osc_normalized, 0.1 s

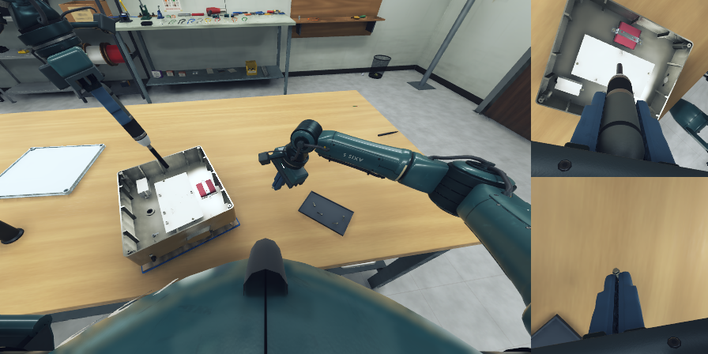R 492 -36 63, 8 28 -96, 86 47 21, 2. L 472 304 317, 1 -23 -97, -77 -63 14, 29. Base. Head 0 48. Camera 108 0 528, 67 0 -74, 0 -100 0

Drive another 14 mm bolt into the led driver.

[-0.001, 0.075, 0.012, 0.043, 0.094, -0.168, 0.99, 0.014, -0.127, -0.020, -0.091, 0.001, 0.000, 0.72, 0.000, 0.000, 0.000, 0.000, 0.000]
